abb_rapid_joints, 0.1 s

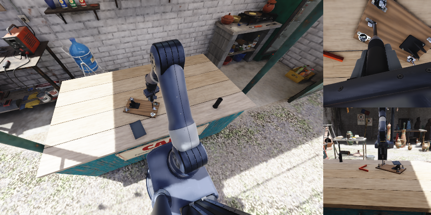R joints -3 48 87 3 36 -16, 565 36 931, 16 4 -99, -29 96 -1, 33. Torso joints 590. Base. Camera 9 131 1604, 54 -18 -82, -31 -95 0
MoveAbsJ [-3.3,48.2,86.6,2.9,35.7,-15.8], vmax, fine, tool0;
g_MoveTo 32.8;
Set_torso [590.0];
Set_base [0.0,0.0,0.0];

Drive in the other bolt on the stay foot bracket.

MoveAbsJ [-3.2,48.7,86.5,3.3,35.2,-16.3], vmax, fine, tool0;
g_MoveTo 0.0;
